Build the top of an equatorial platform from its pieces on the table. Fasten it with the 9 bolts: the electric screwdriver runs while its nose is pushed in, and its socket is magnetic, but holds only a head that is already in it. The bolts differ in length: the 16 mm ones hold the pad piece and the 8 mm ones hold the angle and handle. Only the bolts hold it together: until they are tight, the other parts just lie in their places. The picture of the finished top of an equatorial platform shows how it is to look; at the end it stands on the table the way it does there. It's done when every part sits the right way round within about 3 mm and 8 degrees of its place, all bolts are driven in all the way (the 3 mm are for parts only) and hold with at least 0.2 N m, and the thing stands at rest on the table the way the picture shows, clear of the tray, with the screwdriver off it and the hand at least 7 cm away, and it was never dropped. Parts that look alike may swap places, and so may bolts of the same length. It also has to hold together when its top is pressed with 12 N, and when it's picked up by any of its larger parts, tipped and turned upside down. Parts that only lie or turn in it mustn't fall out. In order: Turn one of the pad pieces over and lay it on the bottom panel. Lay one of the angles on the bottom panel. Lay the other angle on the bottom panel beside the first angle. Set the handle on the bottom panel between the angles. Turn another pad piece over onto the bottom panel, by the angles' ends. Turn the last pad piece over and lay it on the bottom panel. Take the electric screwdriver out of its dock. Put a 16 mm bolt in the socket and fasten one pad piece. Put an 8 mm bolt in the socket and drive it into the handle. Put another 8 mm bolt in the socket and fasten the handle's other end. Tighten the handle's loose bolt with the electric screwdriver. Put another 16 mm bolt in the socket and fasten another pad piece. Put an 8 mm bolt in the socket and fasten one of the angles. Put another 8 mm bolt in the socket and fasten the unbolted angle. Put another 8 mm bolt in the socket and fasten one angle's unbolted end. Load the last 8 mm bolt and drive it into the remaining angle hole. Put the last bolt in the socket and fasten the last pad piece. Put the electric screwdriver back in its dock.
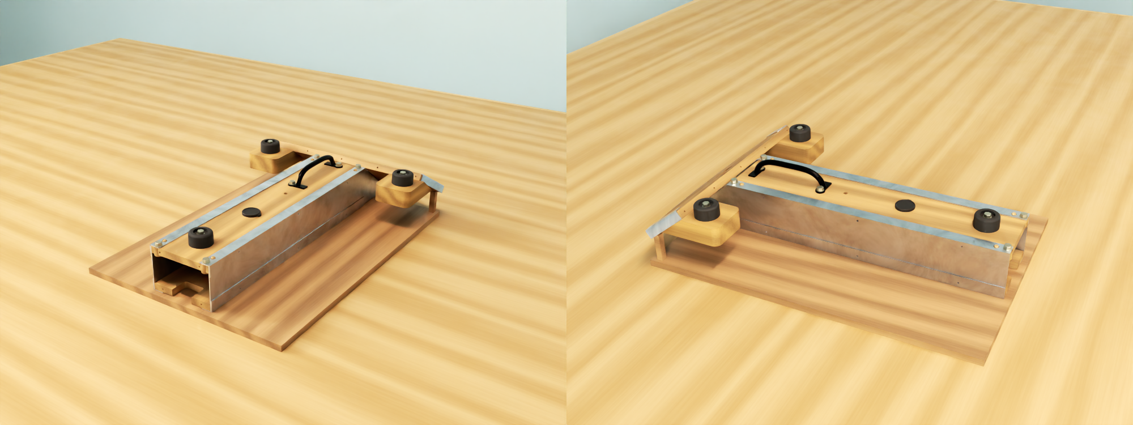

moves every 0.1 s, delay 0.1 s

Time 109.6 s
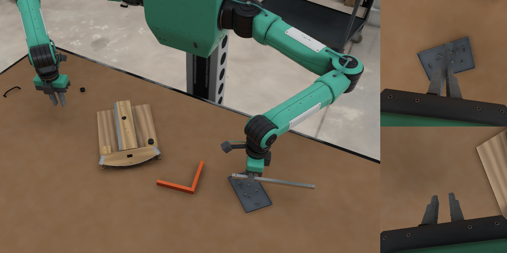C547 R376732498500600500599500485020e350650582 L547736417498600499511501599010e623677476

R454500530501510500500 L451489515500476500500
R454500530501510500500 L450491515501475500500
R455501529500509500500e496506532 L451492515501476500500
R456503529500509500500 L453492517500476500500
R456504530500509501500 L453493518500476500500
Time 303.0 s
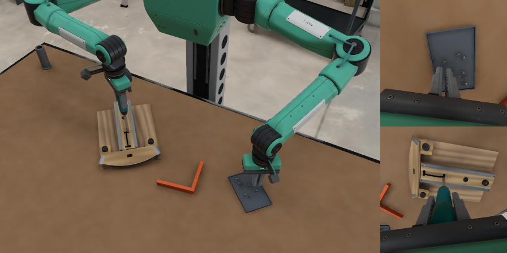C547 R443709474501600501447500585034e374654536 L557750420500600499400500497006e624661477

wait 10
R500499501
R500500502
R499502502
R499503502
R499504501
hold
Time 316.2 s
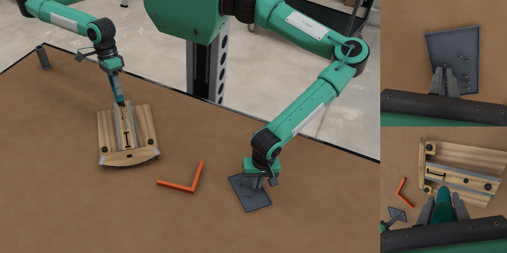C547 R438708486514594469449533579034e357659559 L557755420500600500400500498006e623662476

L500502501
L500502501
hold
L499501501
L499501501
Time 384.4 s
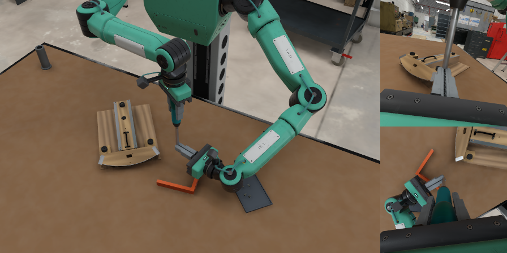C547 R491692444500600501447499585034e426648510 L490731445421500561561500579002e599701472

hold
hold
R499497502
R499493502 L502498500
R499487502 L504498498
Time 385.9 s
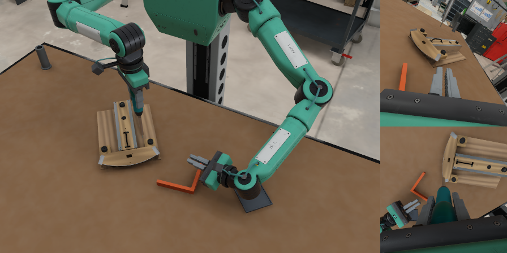C547 R457684448500600500447500585034e397646520 L503733431424526559547460579006e603688468

R453510507 L521503492511489469500
R454512508 L522504493510488469500
R458516508 L524505493509486469500
R462519506 L524504493508484470500
R470519505 L525505494508482471500
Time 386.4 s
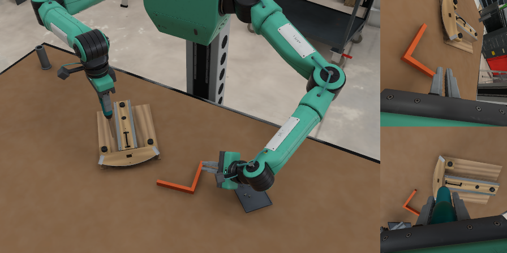C547 R435691451500600500447500585034e384650528 L514735426433554552503432573006e608678467

R478519504 L525506494507480472500
R487516502 L525506496505479473500
R493512501 L525505497504478474500
R498507501 L525505498504477475500
L525506498503476475500
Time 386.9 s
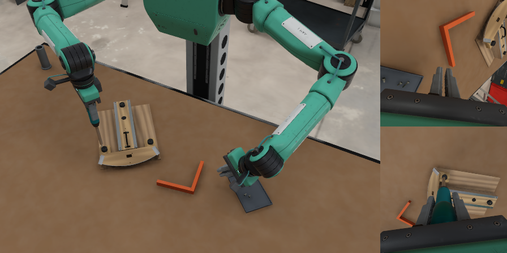C547 R424701451500600500447500585034e378655532 L528739423451578538444438555006e614669470

L525507499501474476500
L524507500499473477500
L524508501498473479500
L523509502496472480500
L521511504495472482500
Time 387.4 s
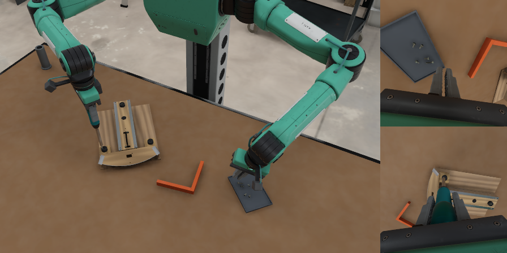C547 R424702451500600500447500585034e378656532 L541743422474594520406470516006e620664474

L518512507494473484500
L513510507494476486500e500497500
Re502503498 L509509507495480489500
L504507506496485492500e497500497
L503505505497490495500
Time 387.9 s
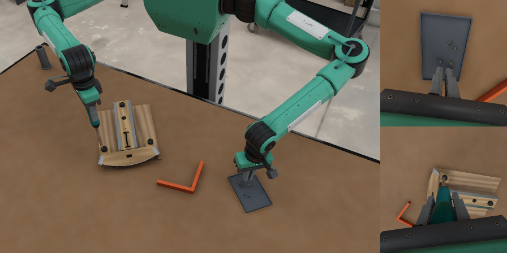C547 R424702451500600500447500585034e378656532 L550749424495600503404496472006e622663476

L500500503497495498500
L501501503499498499500
hold
R499498502
hold
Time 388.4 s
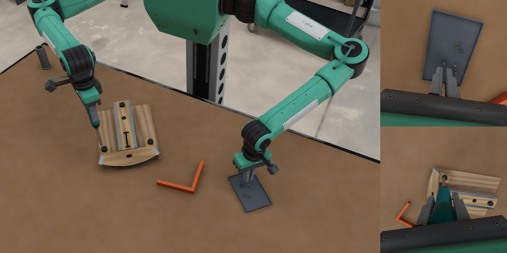C547 R424702451500600500447500585034e378656532 L550751425500600499407500463006e622662476

hold
hold
hold
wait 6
R501499503
R502500504
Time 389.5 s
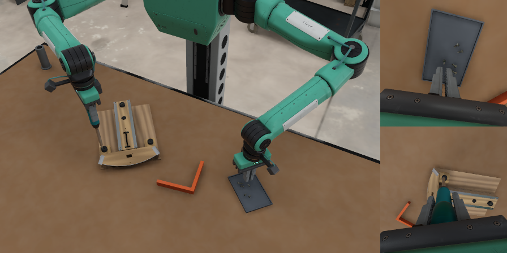C547 R424702451500600500447500585034e378656532 L550751425500600500407500463006e622663476

R502501505
R502501504
R501502502
R500501501
R499501501
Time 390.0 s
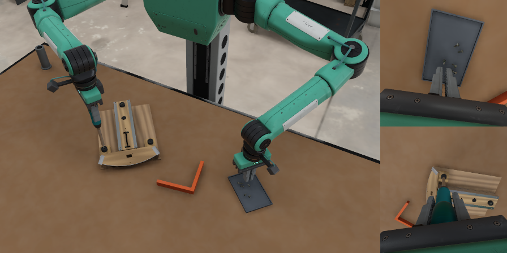C547 R425703452500600500447500585034e378657533 L550751425500600500407500463006e622663476

hold
R500499502
R500499502
hold
R500500501
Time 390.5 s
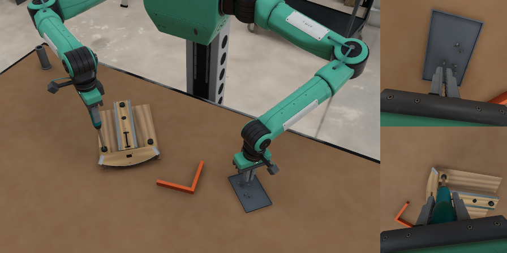C547 R425704452500600500447500585034e378657533 L550751425500600500407500463006e622662476

hold
R500498502
hold
hold
hold
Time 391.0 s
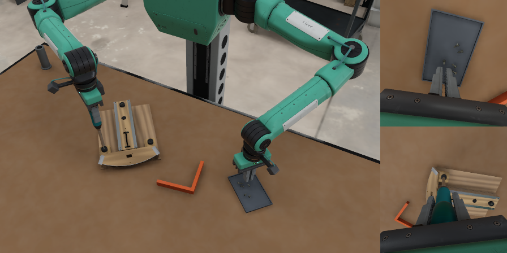C547 R425704452500600500447500585034e378657533 L550751425500600500407500463006e622663476

hold
hold
hold
R499500501
R499501501
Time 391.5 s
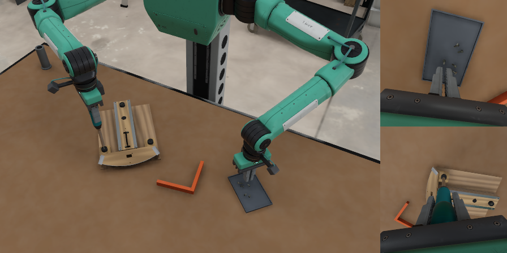C547 R425704452500600500447500585034e378657533 L550751425500600500407500463006e622663476

R499503502
R499505502
hold
hold
hold
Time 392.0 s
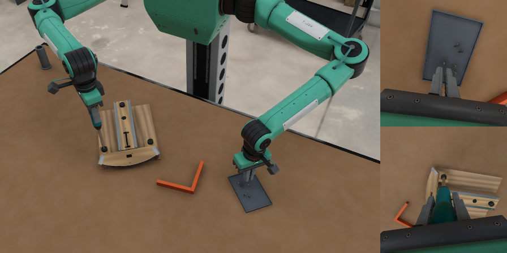C547 R425705453500600500447500585034e378658533 L550751425500600500407500463006e622662476

hold
R501497502
hold
R500498502
R498498501
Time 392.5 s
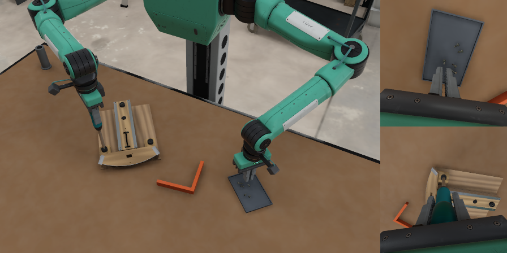C547 R425706453500600500447500585034e378658533 L550751425500600500407500463006e622663476

hold
R499498501
hold
hold
R501498502
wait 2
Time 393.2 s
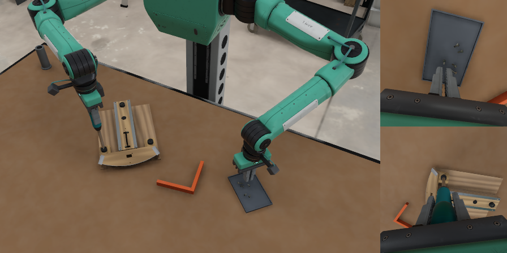C547 R425706452500600500447500585034e378658533 L550751425500600500407500463006e622663476

R500498501
hold
hold
hold
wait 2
R499500501
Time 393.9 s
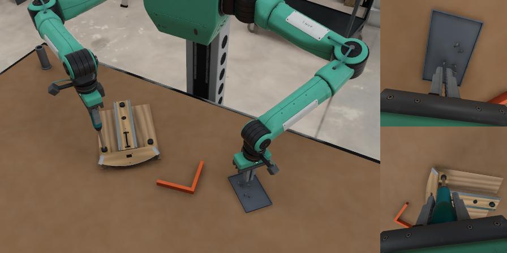C547 R425706452500600500447500585034e378658533 L550751425500600500407500463006e622663476

R499503501
R499505501
R499505501
R499504501
R500502501
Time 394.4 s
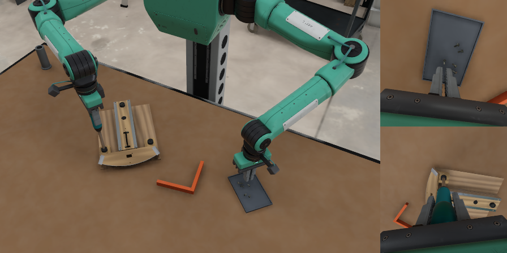C547 R425707452500600500447500585034e378659533 L550751425500600500407500463006e622662476

R500502501
R500503502
R499503502
hold
hold
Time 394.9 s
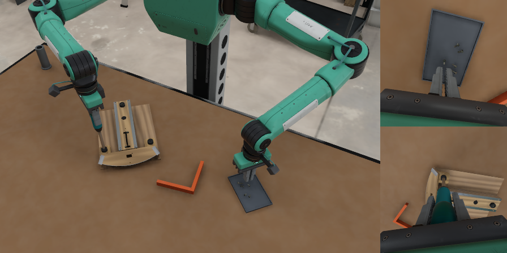C547 R425707452500600500447500585034e378659533 L550751425500600500407500463006e622663476

R499502501
R499503500
hold
R500502501
hold
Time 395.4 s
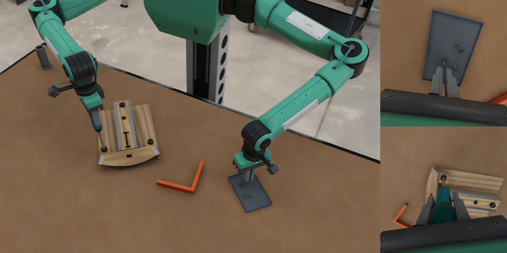C547 R425708452500600501447500585034e378659532 L550751425500600500407500463006e622663476

R500503502
R500503502
hold
hold
R499502501
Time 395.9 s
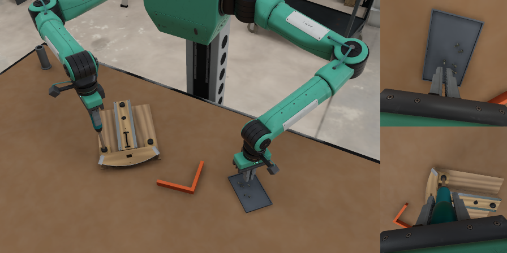C547 R425708452500600500447500585034e378659533 L550751425500600500407500463006e622663476

hold
R499503501500500500500
hold
hold
hold
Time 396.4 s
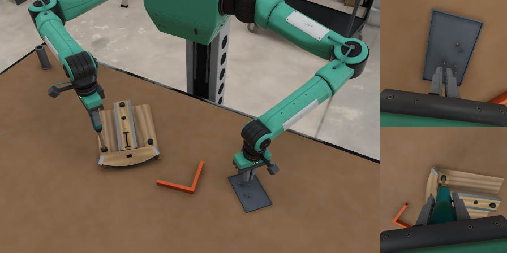C547 R425708452500600501447500585034e378659533 L550751425500600500407500463006e622663476

hold
hold
hold
hold
hold
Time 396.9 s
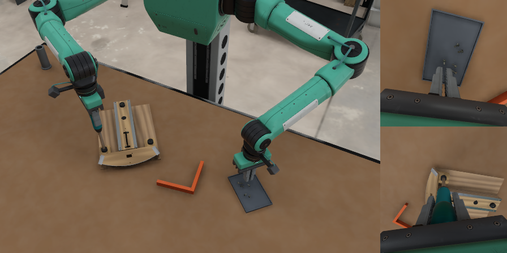C547 R425708452500600501447500585034e378659533 L550751425500600500407500463006e622663476

R500503502
hold
R499503502
R499503502
hold
